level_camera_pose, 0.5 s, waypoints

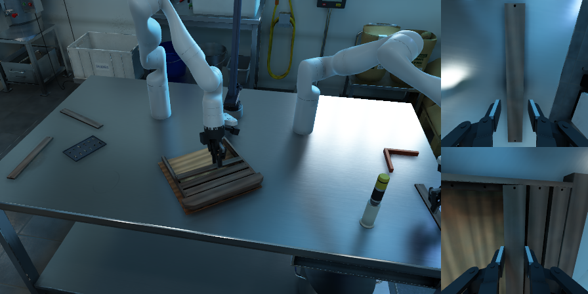R -15 851 1020, 6 98 -20, 44 -21 -87, 30. L 719 862 791, 0 100 1, 100 0 -3, 44. Camera 914, 0 61 79, 100 0 0
R496713505506598480544479413030 L680716448500600501600500497044

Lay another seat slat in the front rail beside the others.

R497713505506598480544479413000 L680721447500600500600500498044
